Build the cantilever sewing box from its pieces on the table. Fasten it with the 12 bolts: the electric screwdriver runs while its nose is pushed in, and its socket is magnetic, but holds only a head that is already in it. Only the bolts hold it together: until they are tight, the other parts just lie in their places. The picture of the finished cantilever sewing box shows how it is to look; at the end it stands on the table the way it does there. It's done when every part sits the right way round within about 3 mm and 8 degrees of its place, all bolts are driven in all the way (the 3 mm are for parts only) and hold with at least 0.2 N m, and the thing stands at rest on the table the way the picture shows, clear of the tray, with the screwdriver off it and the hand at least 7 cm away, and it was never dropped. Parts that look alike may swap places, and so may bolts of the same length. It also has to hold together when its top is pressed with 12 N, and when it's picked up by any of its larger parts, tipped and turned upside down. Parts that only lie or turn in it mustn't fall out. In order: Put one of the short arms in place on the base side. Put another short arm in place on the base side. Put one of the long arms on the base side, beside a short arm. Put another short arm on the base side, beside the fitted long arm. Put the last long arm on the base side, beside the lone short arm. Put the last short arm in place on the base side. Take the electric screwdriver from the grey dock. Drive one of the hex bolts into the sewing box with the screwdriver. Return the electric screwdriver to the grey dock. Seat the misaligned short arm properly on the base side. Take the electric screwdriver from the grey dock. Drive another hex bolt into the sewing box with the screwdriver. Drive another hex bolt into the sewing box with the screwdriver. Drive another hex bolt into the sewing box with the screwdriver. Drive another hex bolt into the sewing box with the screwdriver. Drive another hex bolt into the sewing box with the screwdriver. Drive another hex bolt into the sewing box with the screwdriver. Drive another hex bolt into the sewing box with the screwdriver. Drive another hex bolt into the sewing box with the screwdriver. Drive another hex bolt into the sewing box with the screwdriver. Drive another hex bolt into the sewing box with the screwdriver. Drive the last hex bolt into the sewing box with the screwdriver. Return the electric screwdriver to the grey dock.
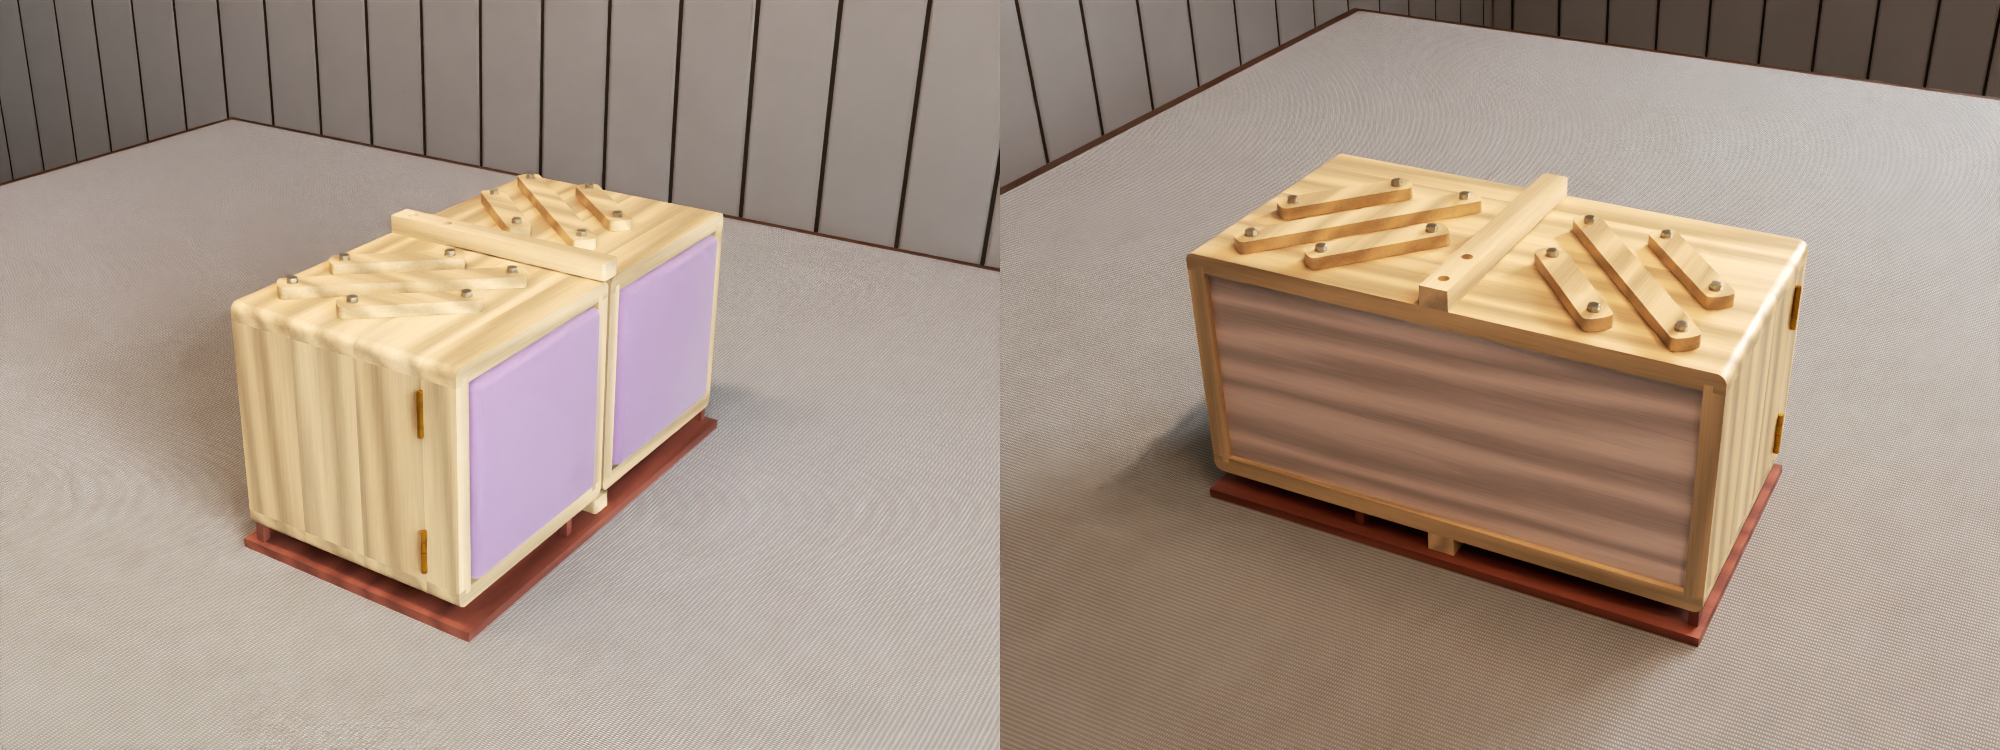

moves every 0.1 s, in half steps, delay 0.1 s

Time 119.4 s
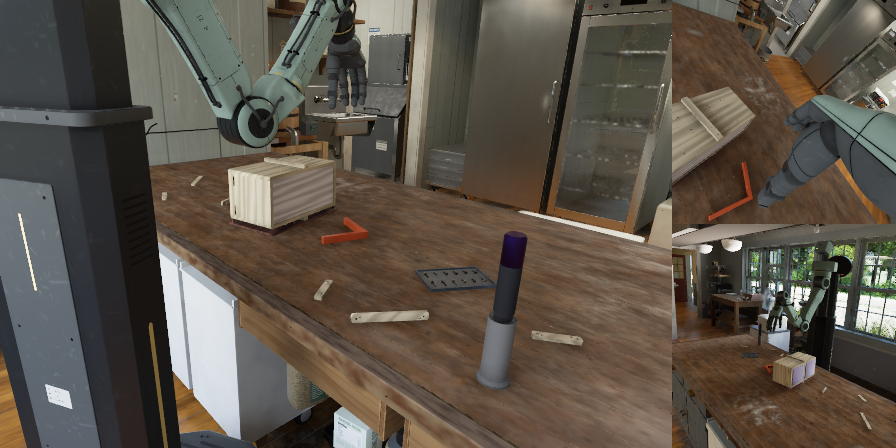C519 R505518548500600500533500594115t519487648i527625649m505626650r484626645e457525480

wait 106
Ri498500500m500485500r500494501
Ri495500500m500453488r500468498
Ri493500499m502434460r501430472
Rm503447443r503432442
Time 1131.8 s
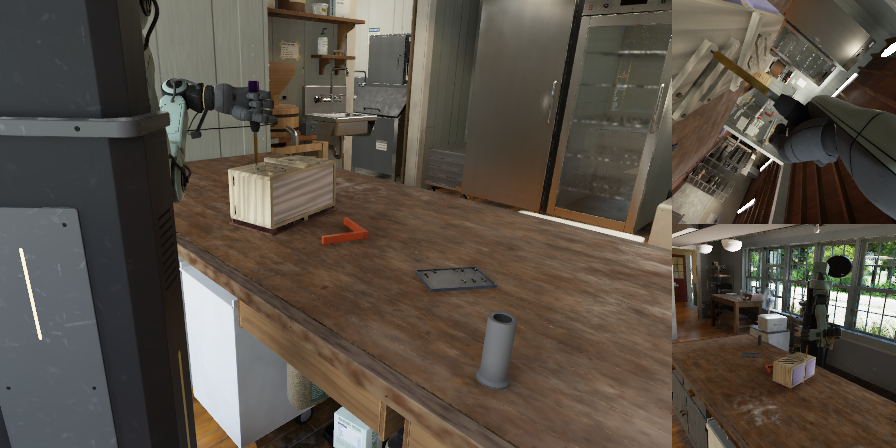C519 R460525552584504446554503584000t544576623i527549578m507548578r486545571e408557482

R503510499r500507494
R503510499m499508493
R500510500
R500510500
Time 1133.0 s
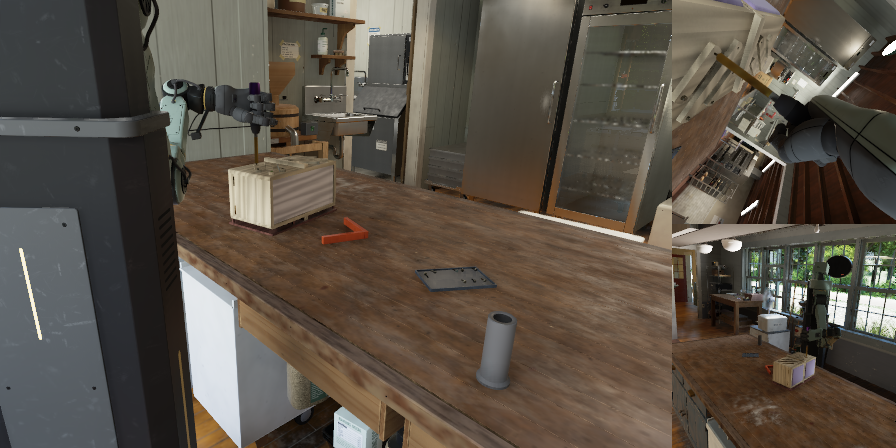C519 R461527551584506446554503584000t544576623i527549578m507548578r487545571e409558482

hold
R499508502
hold
hold
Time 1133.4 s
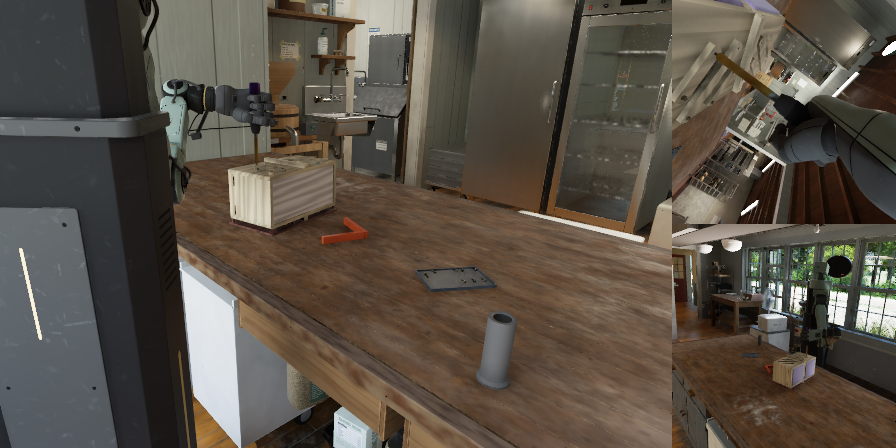C519 R461527551584506446554503584000t544576623i527549578m507548578r487545571e409558482

R502510501
hold
hold
hold
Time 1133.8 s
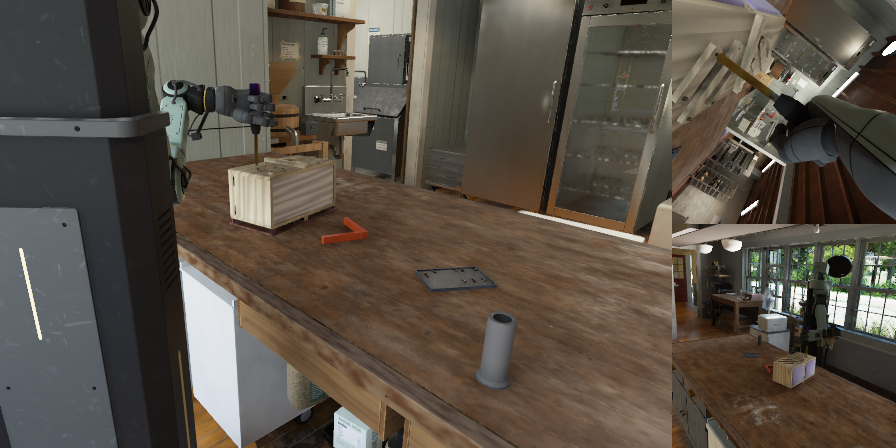C519 R461527551584506446554503584000t544576623i527549578m507548578r487545571e409558482

hold
Rm500507493
R499508502
hold
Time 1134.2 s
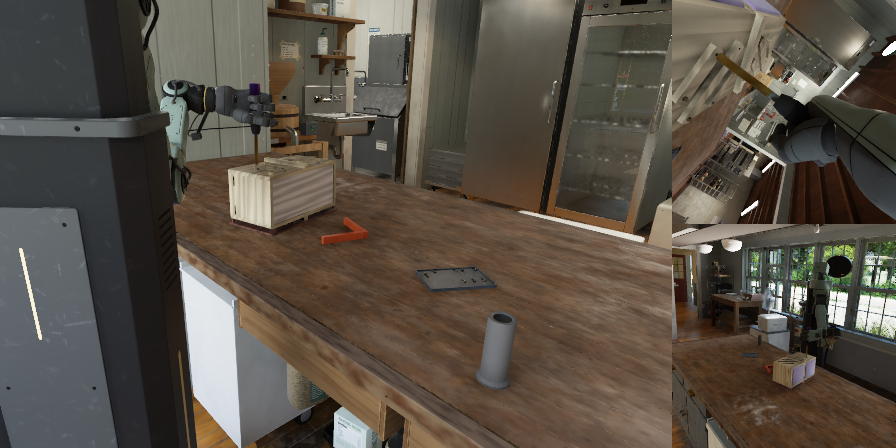C519 R461527551584507446554503584000t544576623i527549578m507548578r487545571e409558482

hold
hold
Ri502507492
hold
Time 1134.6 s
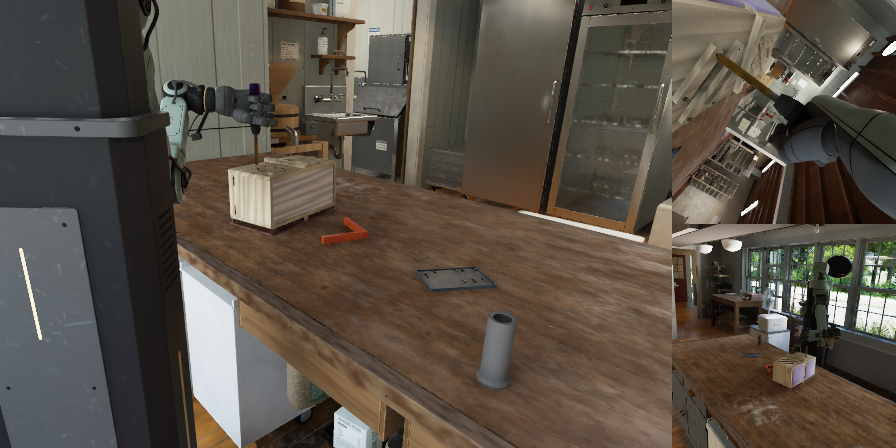C519 R461528551584506446554503584000t544576623i527549578m507548578r487545571e409558482

R500508500
Ri501507492
hold
hold
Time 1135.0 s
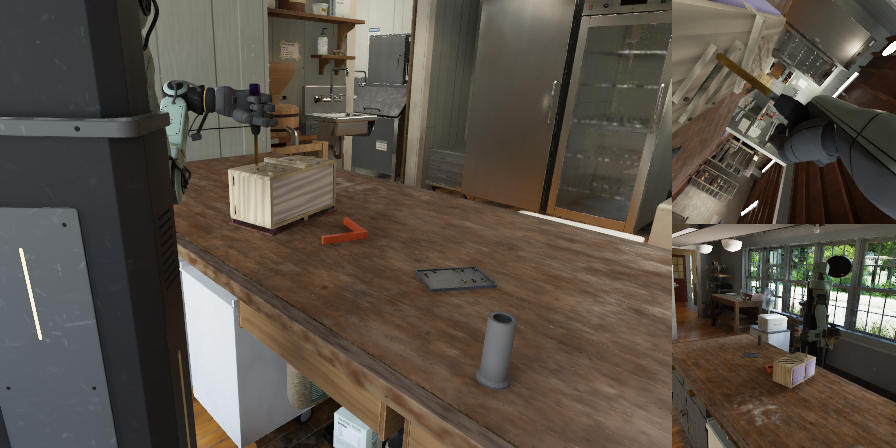C519 R461528551584506446554503584000t544576623i528549578m507548578r487545571e409558481

R502508501m499507493r499508494
hold
R500508500
R500508500i500507492
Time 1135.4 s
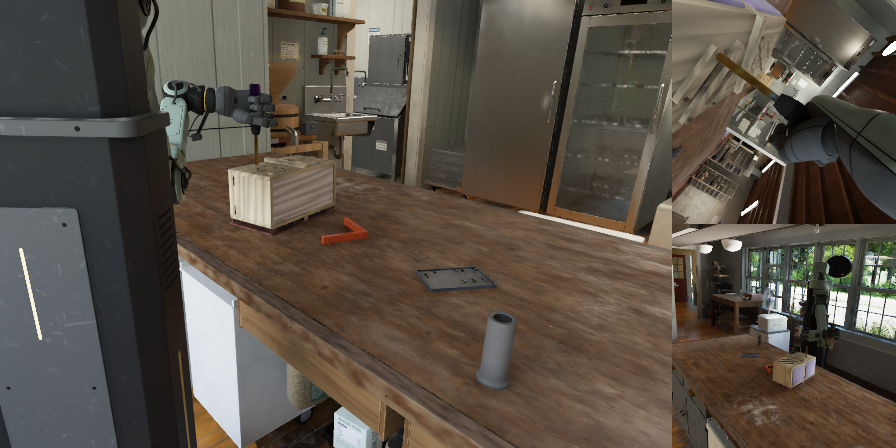C519 R461528551584506446554503584000t544576623i527549578m507548578r487545571e409558481

hold
hold
Rm500508493
hold
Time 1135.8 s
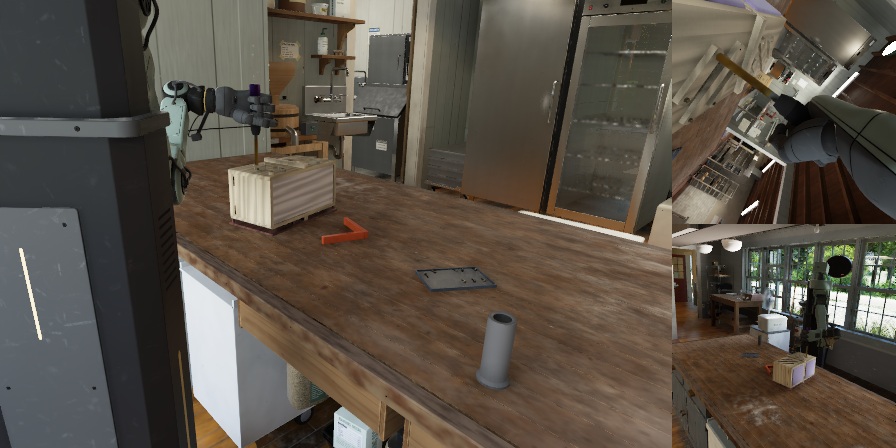C519 R461528551584507446554503584000t544576623i527549578m506548578r487545571e409558481

Rm501508494
Ri501507492
Rr499507494
Rm500507493
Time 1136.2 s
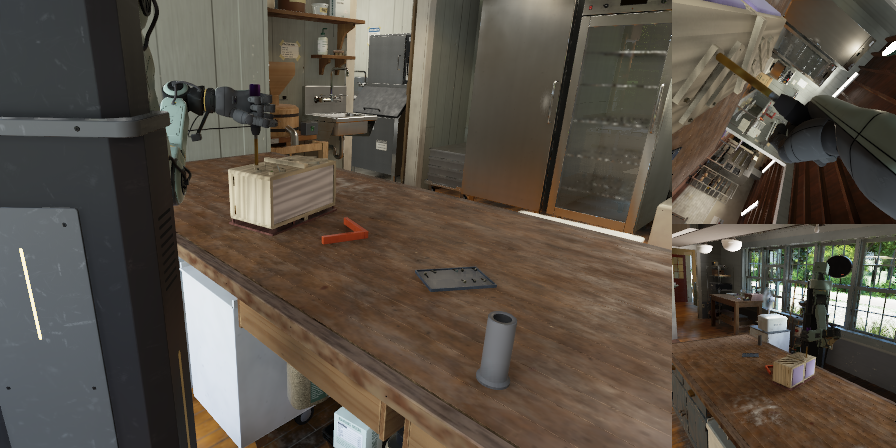C519 R461528551584506446554503584000t544576623i527549578m507549578r487545571e409558481

hold
hold
hold
hold
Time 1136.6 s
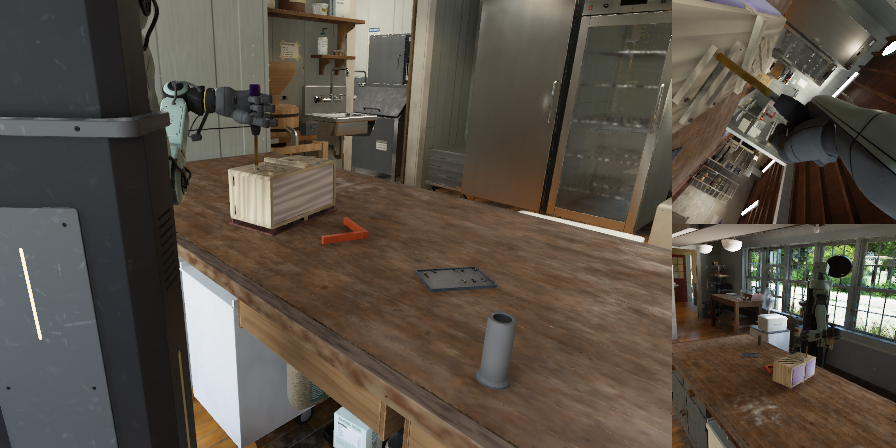C519 R461528551584507446554503584000t544576623i527549578m507548578r486545571e409558481

hold
Rm500507493
hold
Rr500507494
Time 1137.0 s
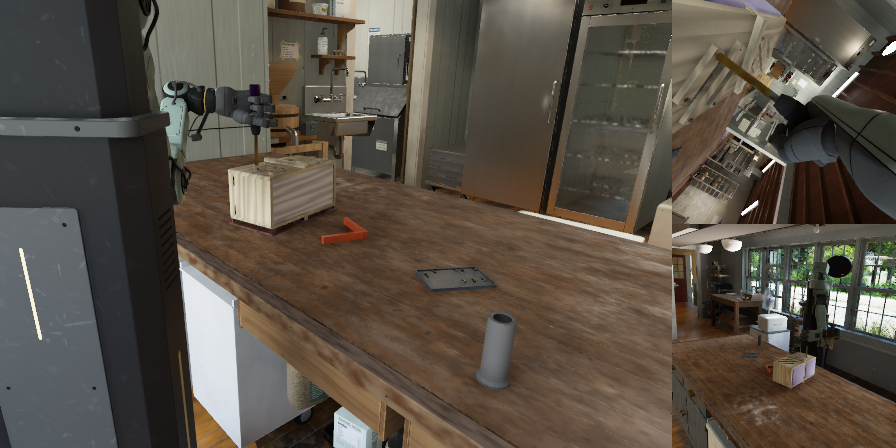C519 R461528551584507446554503584000t544576623i527549578m507548578r486545571e409558481

hold
hold
hold
hold
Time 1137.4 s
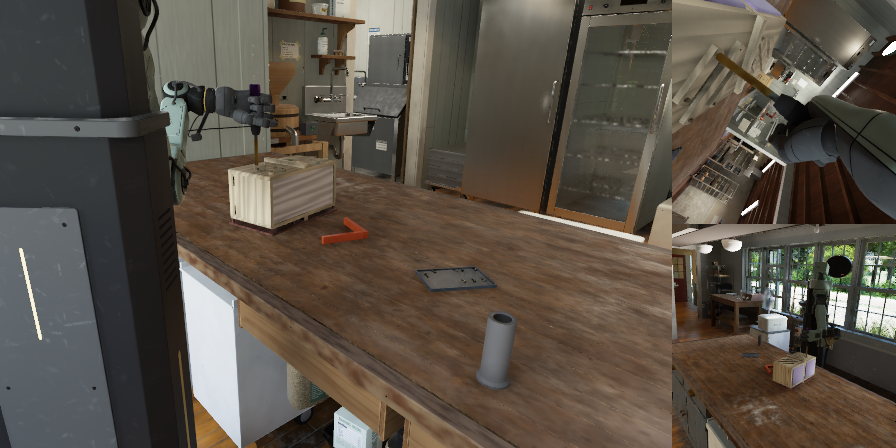C519 R461528551584507446554503584000t544576623i527549578m507548578r487545571e409558481

Ri502506492
hold
hold
hold
